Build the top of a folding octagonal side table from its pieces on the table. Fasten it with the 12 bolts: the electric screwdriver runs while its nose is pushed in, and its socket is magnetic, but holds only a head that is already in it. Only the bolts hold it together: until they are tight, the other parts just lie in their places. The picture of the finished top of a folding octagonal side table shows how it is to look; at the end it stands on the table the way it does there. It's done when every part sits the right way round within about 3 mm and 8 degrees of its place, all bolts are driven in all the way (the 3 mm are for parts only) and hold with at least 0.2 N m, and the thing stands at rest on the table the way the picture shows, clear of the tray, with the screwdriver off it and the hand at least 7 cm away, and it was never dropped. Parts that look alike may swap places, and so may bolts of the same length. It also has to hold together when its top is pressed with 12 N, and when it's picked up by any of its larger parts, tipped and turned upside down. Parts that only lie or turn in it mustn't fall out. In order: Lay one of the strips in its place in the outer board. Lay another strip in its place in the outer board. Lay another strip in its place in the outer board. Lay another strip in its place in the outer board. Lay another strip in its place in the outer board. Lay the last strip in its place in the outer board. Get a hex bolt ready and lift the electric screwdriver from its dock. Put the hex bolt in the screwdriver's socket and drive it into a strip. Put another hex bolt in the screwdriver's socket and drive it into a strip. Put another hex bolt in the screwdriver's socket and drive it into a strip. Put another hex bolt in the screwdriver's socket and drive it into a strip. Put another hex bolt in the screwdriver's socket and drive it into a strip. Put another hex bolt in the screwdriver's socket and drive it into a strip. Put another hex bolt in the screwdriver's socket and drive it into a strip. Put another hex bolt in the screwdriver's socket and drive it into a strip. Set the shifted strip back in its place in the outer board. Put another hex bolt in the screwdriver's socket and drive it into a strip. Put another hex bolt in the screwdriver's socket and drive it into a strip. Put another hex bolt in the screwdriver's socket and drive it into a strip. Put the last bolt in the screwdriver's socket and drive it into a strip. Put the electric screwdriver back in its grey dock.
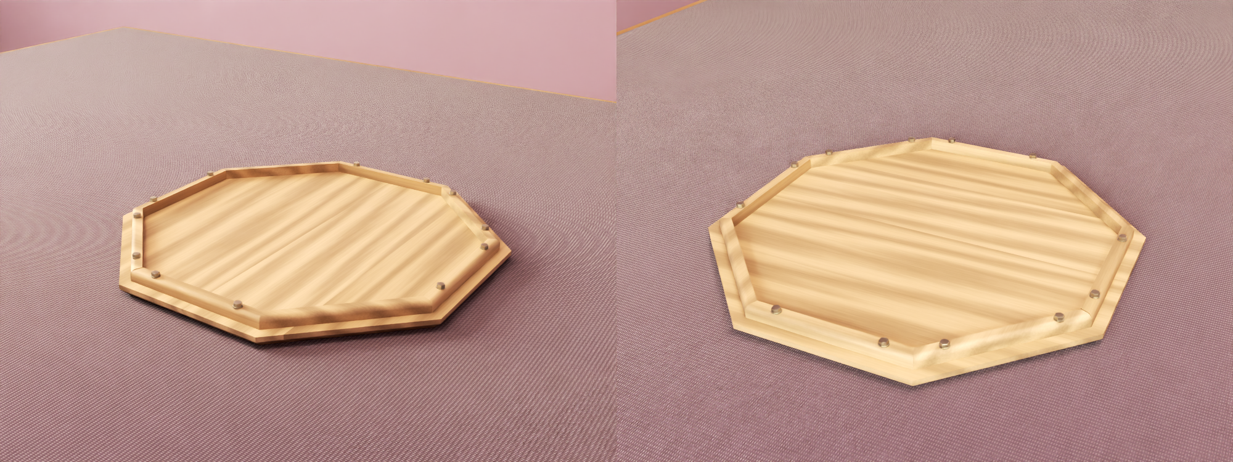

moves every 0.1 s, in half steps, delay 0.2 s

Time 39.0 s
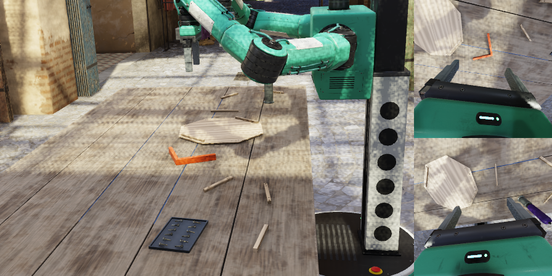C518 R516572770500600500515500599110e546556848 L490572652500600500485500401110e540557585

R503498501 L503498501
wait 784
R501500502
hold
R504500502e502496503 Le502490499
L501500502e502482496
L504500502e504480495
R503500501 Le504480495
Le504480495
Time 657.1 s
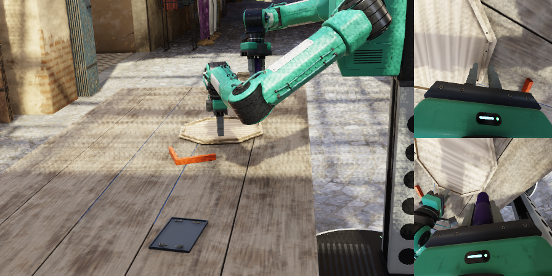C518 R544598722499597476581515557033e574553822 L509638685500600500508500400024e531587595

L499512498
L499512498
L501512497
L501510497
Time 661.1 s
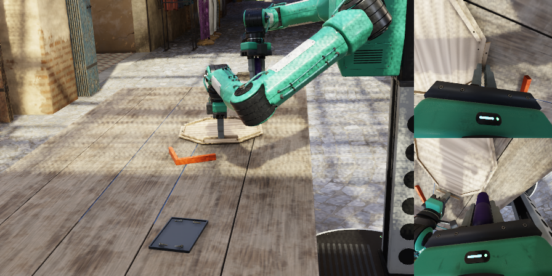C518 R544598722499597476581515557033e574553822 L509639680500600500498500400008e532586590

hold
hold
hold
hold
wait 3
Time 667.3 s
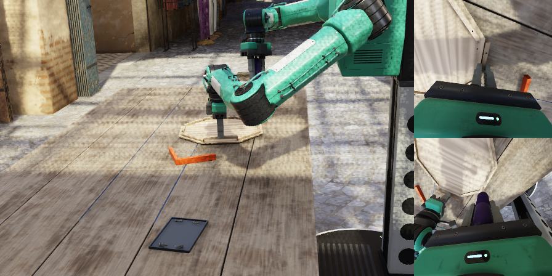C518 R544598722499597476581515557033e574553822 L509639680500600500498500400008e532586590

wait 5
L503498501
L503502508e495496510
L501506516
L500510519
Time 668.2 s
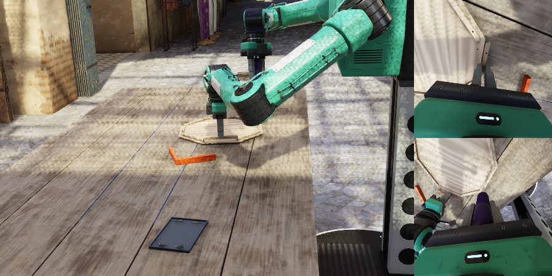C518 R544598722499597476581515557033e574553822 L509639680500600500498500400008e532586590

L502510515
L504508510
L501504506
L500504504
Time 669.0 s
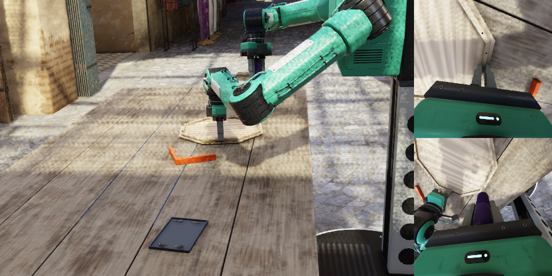C518 R544598722499597476581515557033e574553822 L509643685500600500498500400008e532587595

L501506497
L502504499
L503504498
hold
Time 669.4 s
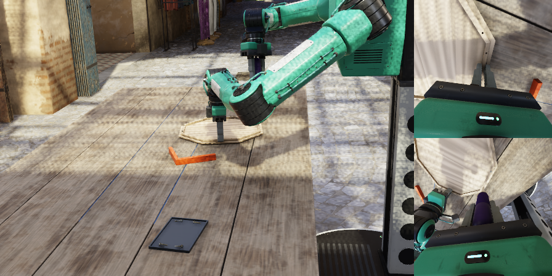C518 R544598722499597476581515557033e574553822 L509643685500600500498500400008e532588595

hold
hold
hold
hold
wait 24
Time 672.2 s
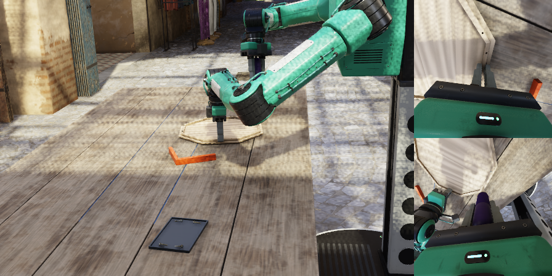C518 R544598722499597476581515557033e574553822 L509643685500600500498500400008e532588595

hold
hold
hold
hold
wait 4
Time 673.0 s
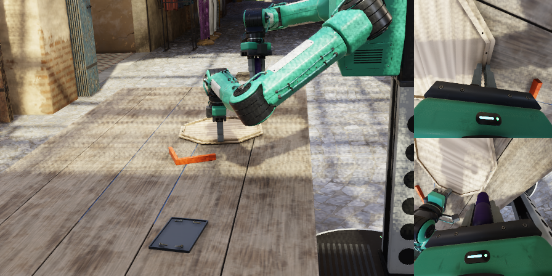C518 R544598722499597476581515557033e574553822 L509643685500600500498500400008e532588595

hold
hold
hold
hold
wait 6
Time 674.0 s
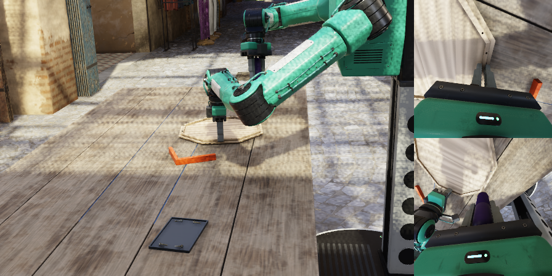C518 R544598722499597476581515557033e574553822 L509643685500600500498500400008e532588595

hold
hold
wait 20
L503504498500500500514
L503504498500500500510
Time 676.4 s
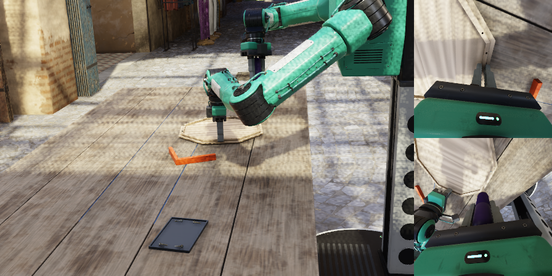C518 R544598722499597476581515557033e574553822 L509643685500600500498500400008e532588595

hold
hold
L502496499
L502486499
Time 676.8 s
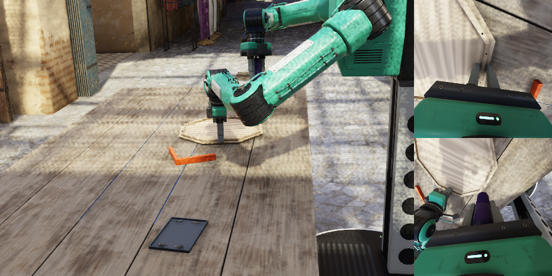C518 R544598722499597476581515557033e574553822 L509644685500600500498500400018e532588595

L499474491500498500500
L496460474500490500500
L492456453500478500500
L489464425500464500500
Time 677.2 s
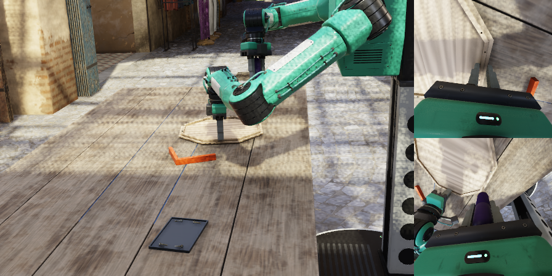C518 R544598722499597476581515557033e574553822 L508639682500600500501500400018e532586592

L486476405500456500500e522484422
L482484396500452500500
L481488397500450500500
L482494398500450500500
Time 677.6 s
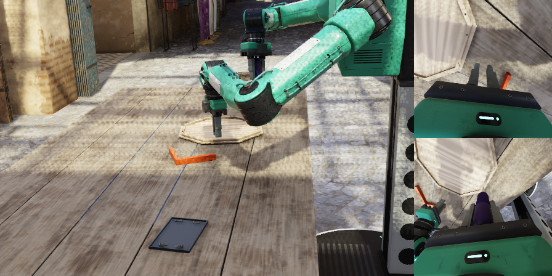C518 R544598722499597476581515557033e574553822 L505633664500600500532500405018e537583576

L480496399498450501500
L480498399498450501500
L483500400500450500492e539478438
L485498401500452500500
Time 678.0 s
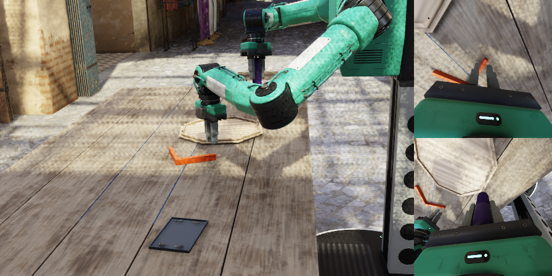C518 R544598722499597476581515557033e574553822 L500632642500600500565500424018e546580561

L486496398500450500500
L488498397500450500500
L488500397500450500500
L483500397498450501500
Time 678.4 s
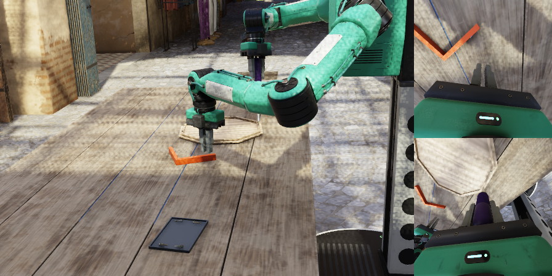C518 R544598722499597476581514557033e574553822 L497632619500600500588500453009e556575547

L481500397498450501500
L479502395500450500500e533470466
L479498395500450500500
L482496396500450500500
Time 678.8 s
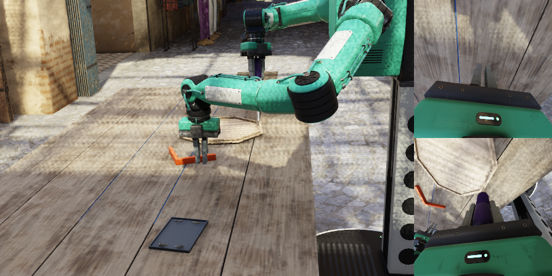C518 R544598722499597476581514557033e574553822 L493633597500600500599500489009e565569538

L483496397500452500500
L482498403498452501500
L479500405498450501500
L477500402498450501500
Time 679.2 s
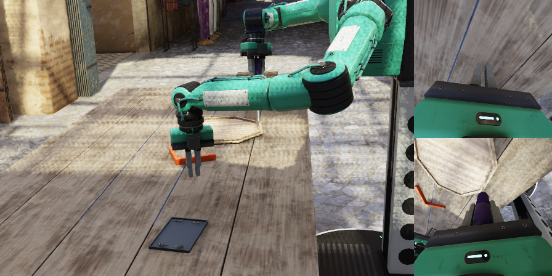C518 R544598722499597476581514557033e574553822 L489633575500600500596500526009e571564533

L477498402500450500500
L479496402500450500500
L482496398498450501500e497492499
L482500398498452501500
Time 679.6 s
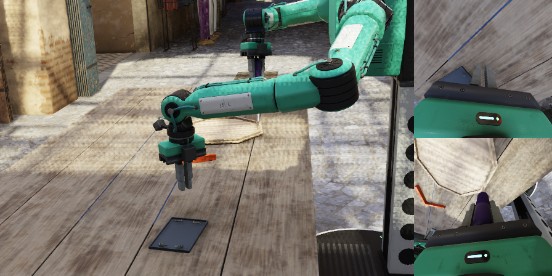C518 R544598722499597476581514557033e574553822 L483633553501600500579499561009e573562532

L478502396498450501500
L477504399498450501500
L482506403498452501500
L486508410498456501500
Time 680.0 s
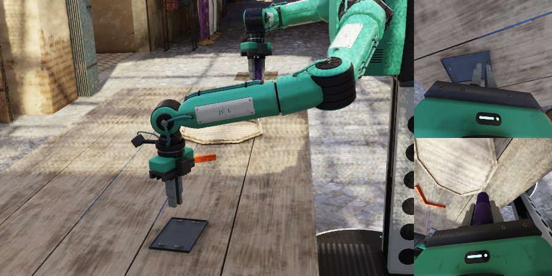C518 R544598722499597476581514557033e574553822 L479634530501600500551499586009e570563533

L490510419498462501500
L493514439498470501500
L495516458498478501500
L496516479
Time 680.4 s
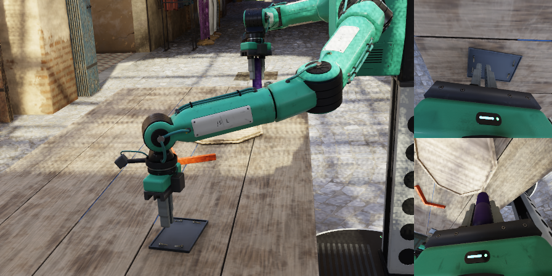C518 R544598721499597476581514557033e574553822 L476636513501600501526499596009e566565536

L499514494498498501500
hold
hold
hold
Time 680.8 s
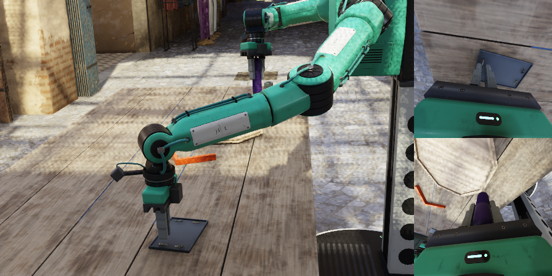C518 R544598722500597476581514557033e574553823 L475640509500600500519499598009e562567540

hold
hold
hold
hold
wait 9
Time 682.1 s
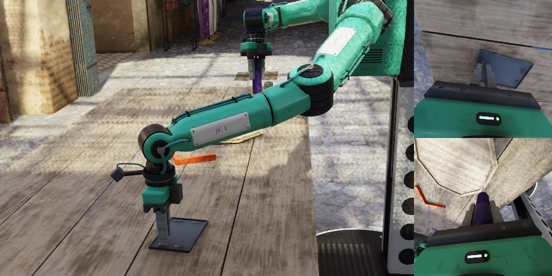C518 R544598722500597476581514557033e574553822 L475640509500600500519500598009e562567539

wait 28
R503498501 L504498502
R503500493 L504504502
R504504488 L504508502
R504506491 L503512501
R503506498 L503512501
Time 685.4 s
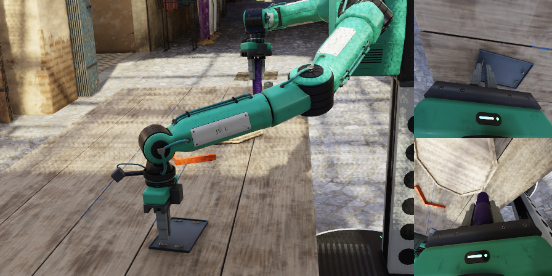C518 R544598721499597476581514557033e573553822 L475641509500600500519500598009e562567540

R501504502 L504508502
R501504502 L506506501
R502502503
R503500505 L503502501
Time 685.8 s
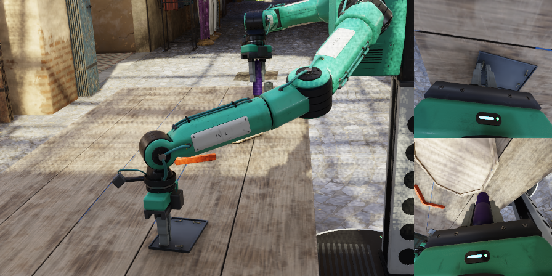C518 R544600720499597476581514557033e572554821 L476644509500600500519500598009e561568540

R503502505 L502500503
L503498505
R502498503 L504500507
R503498501 L505500508
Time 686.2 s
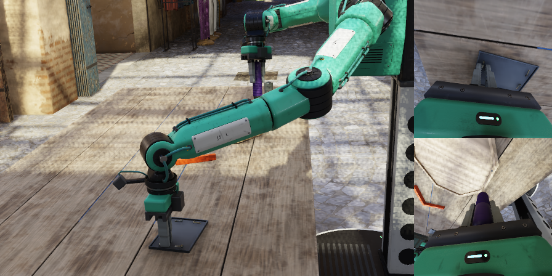C518 R544601720499597476581515557033e573555822 L476645509500600500519500598010e561569540

R501498494507500500500
R500496486512500500500 L503502505
R501496478516500499500
R502496477518500498500 L503500501
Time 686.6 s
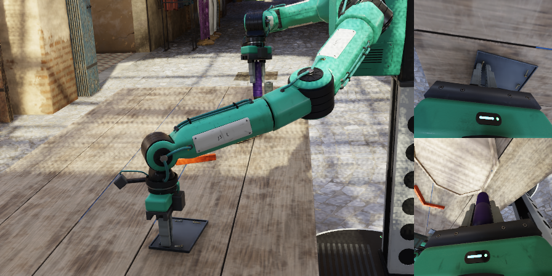C518 R544601719499598478581513558033e570554819 L476645510500600500519500598009e562569540

R503494486512500500500
L506498501
hold
hold
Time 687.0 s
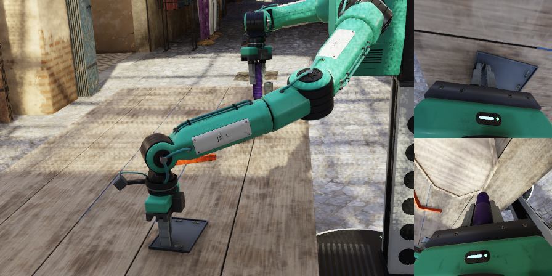C518 R544601715500599488581507558033e563554813 L476646510500600500519500598009e562569540

hold
hold
hold
hold
